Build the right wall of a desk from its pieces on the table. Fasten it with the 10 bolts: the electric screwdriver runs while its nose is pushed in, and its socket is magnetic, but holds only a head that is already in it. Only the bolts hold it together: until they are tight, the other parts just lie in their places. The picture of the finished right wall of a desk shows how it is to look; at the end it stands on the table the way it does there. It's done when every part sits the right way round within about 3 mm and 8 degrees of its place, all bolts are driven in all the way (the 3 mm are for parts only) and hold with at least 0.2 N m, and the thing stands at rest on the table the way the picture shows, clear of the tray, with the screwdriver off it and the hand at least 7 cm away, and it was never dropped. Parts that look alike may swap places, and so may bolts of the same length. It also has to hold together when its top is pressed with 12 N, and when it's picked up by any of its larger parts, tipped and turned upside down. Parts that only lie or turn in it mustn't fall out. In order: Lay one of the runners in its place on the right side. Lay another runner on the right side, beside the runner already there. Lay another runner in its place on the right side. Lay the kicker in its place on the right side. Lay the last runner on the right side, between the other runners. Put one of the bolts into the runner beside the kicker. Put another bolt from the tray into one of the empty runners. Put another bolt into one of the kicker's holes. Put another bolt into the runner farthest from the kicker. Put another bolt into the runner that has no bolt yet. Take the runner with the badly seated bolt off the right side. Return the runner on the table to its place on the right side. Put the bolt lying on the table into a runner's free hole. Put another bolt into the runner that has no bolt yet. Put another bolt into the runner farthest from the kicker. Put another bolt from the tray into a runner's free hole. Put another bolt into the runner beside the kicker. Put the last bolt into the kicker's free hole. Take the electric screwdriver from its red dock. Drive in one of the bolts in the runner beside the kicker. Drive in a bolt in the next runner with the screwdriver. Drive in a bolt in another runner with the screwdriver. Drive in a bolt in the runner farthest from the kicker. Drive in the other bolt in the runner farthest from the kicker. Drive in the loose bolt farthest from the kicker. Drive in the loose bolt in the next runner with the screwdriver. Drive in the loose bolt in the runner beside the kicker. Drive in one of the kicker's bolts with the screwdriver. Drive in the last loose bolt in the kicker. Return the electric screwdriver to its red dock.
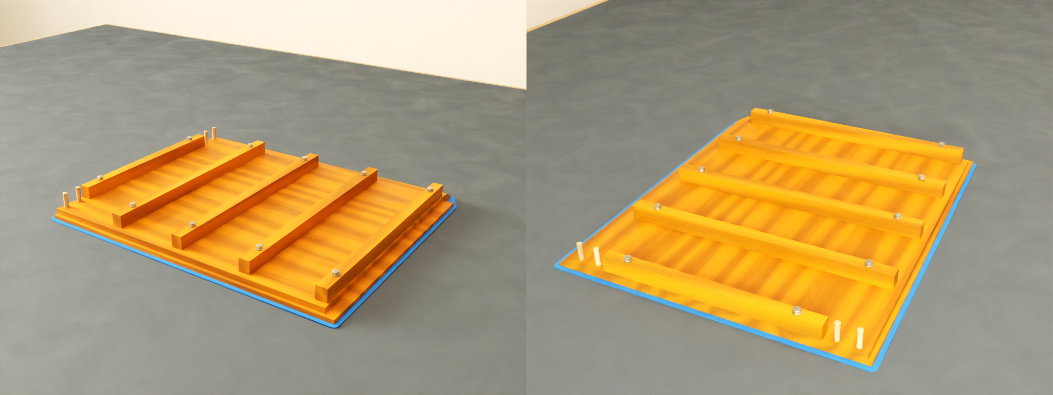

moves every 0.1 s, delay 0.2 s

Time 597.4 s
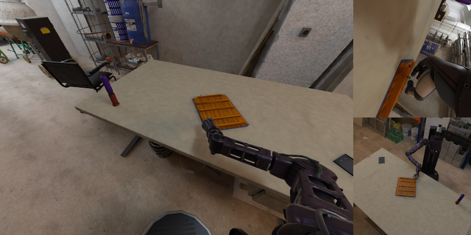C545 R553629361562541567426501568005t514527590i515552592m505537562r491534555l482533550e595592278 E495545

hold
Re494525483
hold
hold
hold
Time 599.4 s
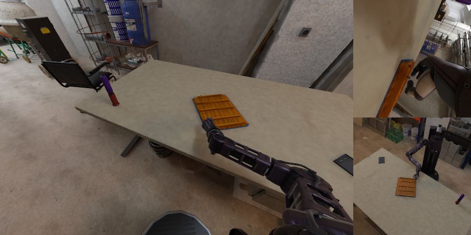C545 R553629361562541567426501568005t514527590i515552592m505537562r491534555l482533550e593598273 E495545

hold
hold
hold
hold
hold
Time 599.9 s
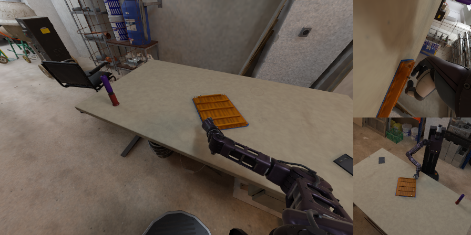C545 R553629361562541567426501568005t514527590i515552592m505537562r491534555l482533550e593598273 E495545

hold
hold
hold
hold
hold
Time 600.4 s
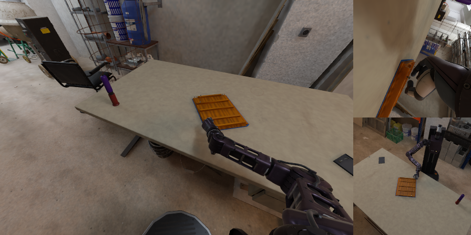C545 R553629361562541567426501568005t514527590i515552592m505537562r491534555l482533550e593598273 E495545

hold
hold
hold
hold
hold
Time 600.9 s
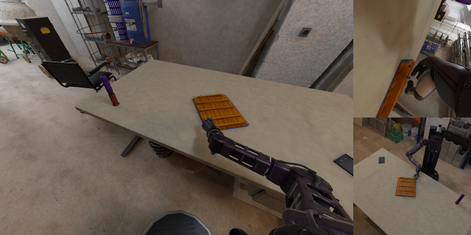C545 R553629361562541567426501568005t514527590i515552592m505537562r491534555l482533550e593598273 E495545

hold
hold
hold
hold
hold
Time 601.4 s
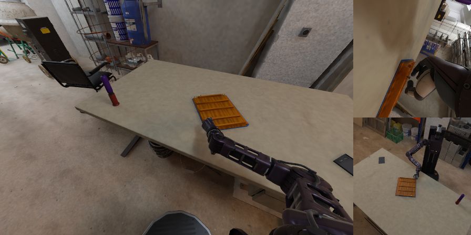C545 R553629361562541567426501568005t514527590i515552592m505537562r491534555l482533550e593598273 E495545

hold
hold
hold
hold
hold
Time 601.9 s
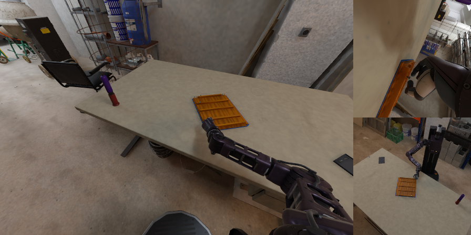C545 R553629361562541567426501568005t514527590i515552592m505537562r491534555l482533550e593598273 E495545

hold
hold
hold
hold
hold
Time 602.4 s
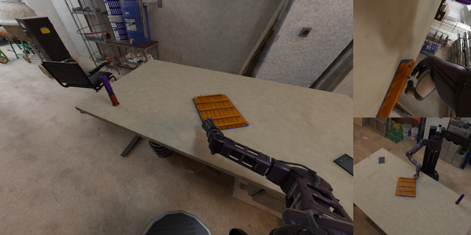C545 R553629361562541567426501568005t514527590i515552592m505537562r491534555l482533550e593598273 E495545

hold
hold
hold
hold
hold
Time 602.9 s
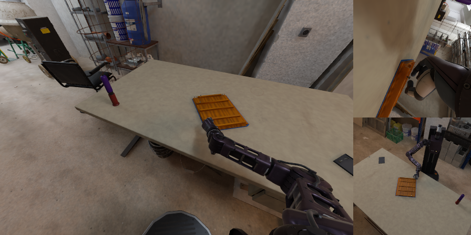C545 R553629361562541567426501568005t514527590i515552592m505537562r491534555l482533550e593598273 E495545

hold
hold
hold
hold
hold
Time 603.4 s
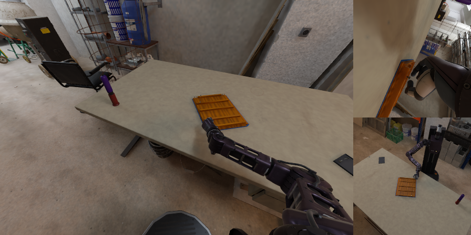C545 R553629361562541567426501568005t514527590i515552592m505537562r491534555l482533550e593598273 E495545

hold
hold
hold
hold
hold
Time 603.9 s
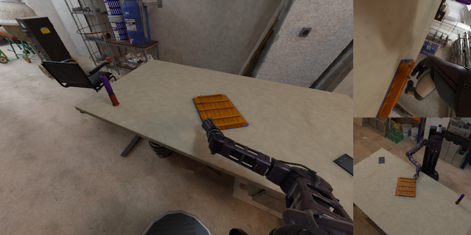C545 R553629361562541567426501568005t514527590i515552592m505537562r491534555l482533550e593598273 E495545

hold
hold
hold
hold
hold
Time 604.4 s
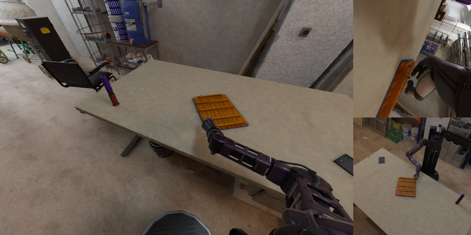C545 R553629361562541567426501568005t514527590i515552592m505537562r491534555l482533550e593598273 E495545

hold
hold
hold
hold
hold
